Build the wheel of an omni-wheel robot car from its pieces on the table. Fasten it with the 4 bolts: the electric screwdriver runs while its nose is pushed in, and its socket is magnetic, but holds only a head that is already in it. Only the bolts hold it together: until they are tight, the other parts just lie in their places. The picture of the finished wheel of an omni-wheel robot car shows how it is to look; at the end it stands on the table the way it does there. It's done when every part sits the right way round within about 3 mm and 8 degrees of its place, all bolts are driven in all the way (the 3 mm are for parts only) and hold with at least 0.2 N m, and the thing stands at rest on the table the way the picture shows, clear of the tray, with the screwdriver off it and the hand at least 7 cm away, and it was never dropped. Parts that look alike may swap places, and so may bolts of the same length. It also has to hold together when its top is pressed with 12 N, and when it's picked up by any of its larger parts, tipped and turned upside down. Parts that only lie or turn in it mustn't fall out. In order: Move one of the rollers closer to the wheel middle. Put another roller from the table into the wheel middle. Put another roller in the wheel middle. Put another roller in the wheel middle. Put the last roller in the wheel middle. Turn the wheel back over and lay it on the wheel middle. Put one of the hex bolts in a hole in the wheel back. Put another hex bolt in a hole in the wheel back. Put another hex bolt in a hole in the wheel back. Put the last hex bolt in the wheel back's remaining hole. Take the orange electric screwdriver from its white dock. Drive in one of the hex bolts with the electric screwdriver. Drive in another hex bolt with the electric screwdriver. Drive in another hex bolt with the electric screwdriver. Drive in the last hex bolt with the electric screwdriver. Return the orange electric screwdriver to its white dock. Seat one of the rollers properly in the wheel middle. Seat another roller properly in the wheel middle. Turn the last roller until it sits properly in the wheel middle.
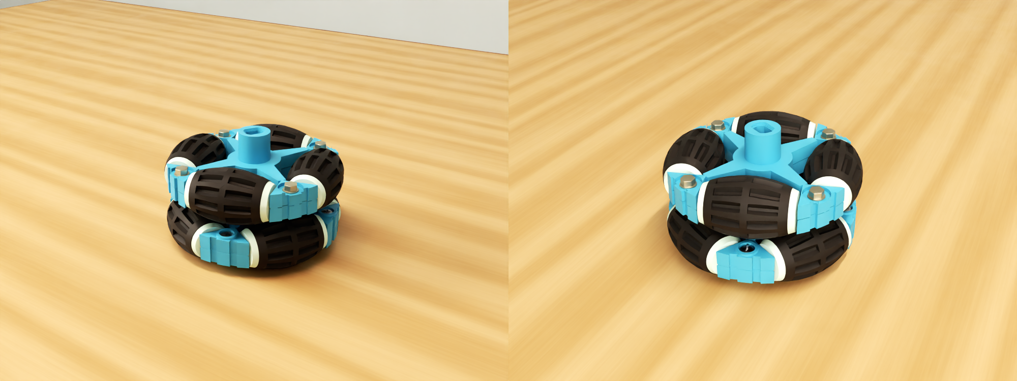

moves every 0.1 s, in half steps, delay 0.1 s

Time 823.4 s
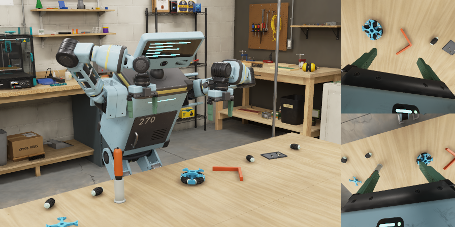C512 R467600681500600500581500559110e392533690 L552609705500600500581500559110e591572769

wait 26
R499500497
R492498492498504499500
R483496484498510499500
R475494478496516498500
R467494470494520499500e469506515
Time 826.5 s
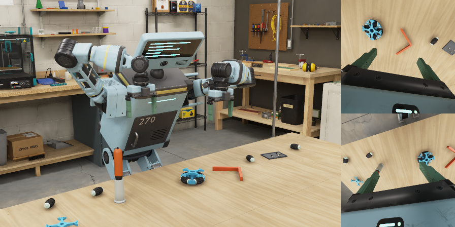C512 R465599679501600499583500556110e390534691 L552609705500600500581500559110e591572769

R457494464494524499500
R450494460495528498500e455514517
R442496459495532498500
R435500458493534497500e446526522
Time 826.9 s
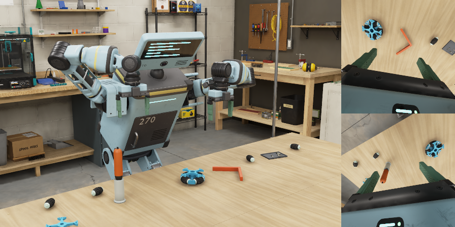C512 R456598671502600495592500540110e381536694 L552609705500600500581500559110e591572769

R429504458495536496500
R426508461497538497500e444538519
R427516463497540497500
R429522469500538496500
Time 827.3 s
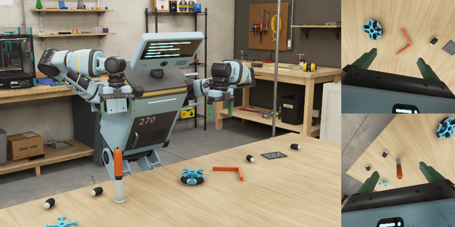C512 R440599662503600491599498513110e368544698 L552609705500600500581500559110e591572769

R432530475502538495500
R438538477503536497500e456560505
R447542481503532497500e463564499
R457546483505530498500e469564495
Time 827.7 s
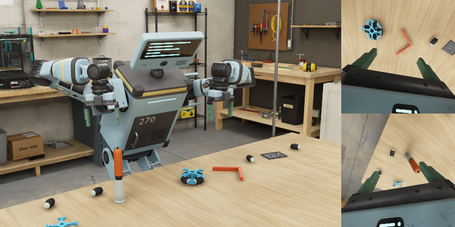C512 R425605656505600492599494484110e357557700 L552609705500600500581500559110e591572769

R464548487507528499500e477564492
R476548490506524501500e483560488
R484548491506520501500e490558483
R492546494505518502500e494554480
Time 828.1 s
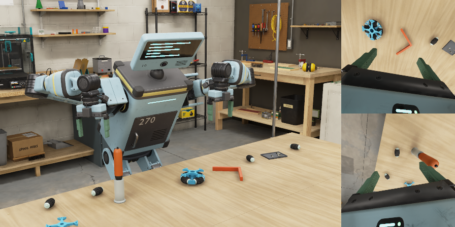C512 R418616653505600495593493463110e352571698 L552609705500600500581500559110e591573769

R498542495504516502500e498548479
R502536495503512503500e503542479
R506532496503510503500e507536479
R508528497503508503500
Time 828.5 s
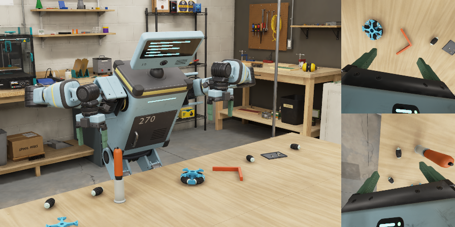C512 R417625652503600498588496452110e351581694 L552609705500600500581500559110e591572769

R509522495501506503500e508524482
R506518496501504503500
R505512498501502503500
R503508499501502503500
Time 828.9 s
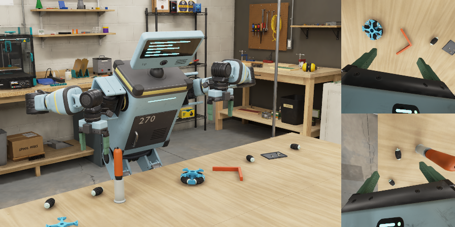C512 R419630651501600499585499448110e353587690 L552609705500600500581500559110e591572769

R503504499
hold
hold
hold
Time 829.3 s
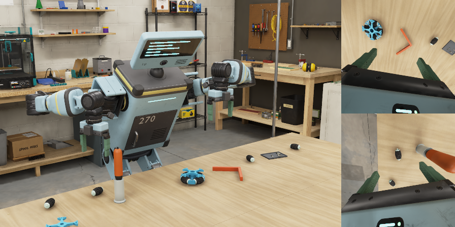C512 R419632651500600500585500447110e354587689 L552609705500600500581500559110e591572769

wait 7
R500500500500500500492
R500508500
R500524500500500500486
R499542502
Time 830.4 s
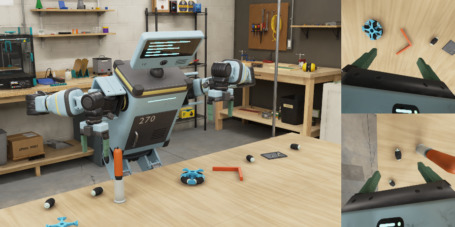C512 R419633651500600500585500447096e354587689 L552609705500600500581500559110e591572769

R499552502500500500484
R500560500
R499568497500500500486
R500568500
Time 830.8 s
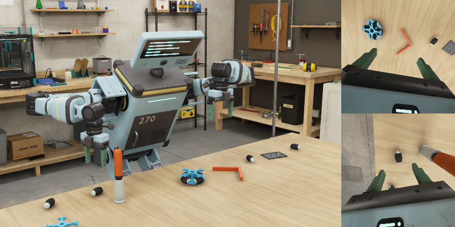C512 R419645651500600500585500447067e353587690 L552609705500600500581500559110e591572769

R502560501498500499492
R501550503
R500538500500500500500
R498524499
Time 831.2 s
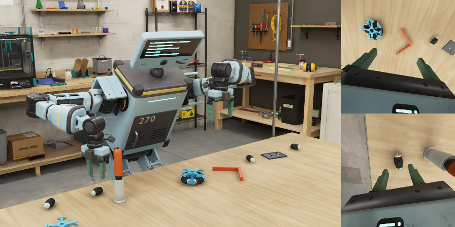C512 R419658652500600499585500447054e354588689 L552609705500600500581500559110e591572769

hold
R500500500
hold
hold
hold
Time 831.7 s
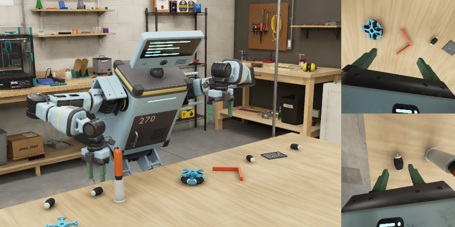C512 R419660651500600500585500447054e354589688 L552609705500600500581500559110e591572769

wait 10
R500504500500502500495
R499508497500506500500
R499510497500510500495
R501510498500510500500
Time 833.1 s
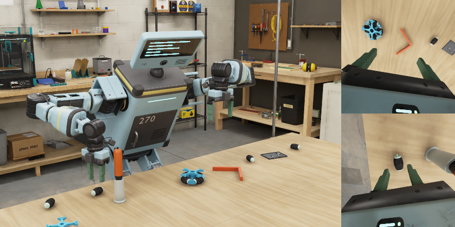C512 R419661651500600500584500445049e354589688 L552609705500600500581500559110e591572769

R501508498500508500500
hold
hold
hold
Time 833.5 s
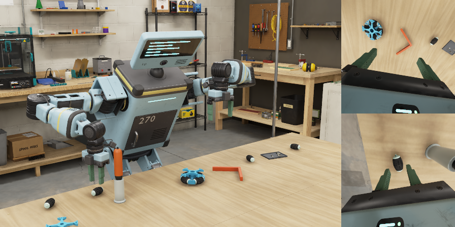C512 R419662651500600500581500441044e355589688 L552609705500600500581500559110e591572769

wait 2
R500504500
R500510500
R500512500
R500510500
R500510500
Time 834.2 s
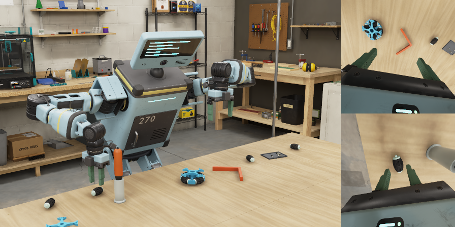C512 R419664651500600500581500441044e355590688 L552609705500600500581500559110e591572769

R500512500
R500512500
R500510500
R500510500
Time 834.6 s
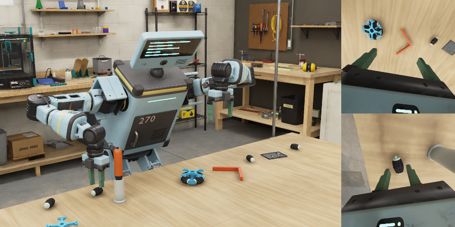C512 R419666651500600500581500441044e355590687 L552609705500600500581500559110e591572769

R500512500
R500512500
R500510500
R500510500
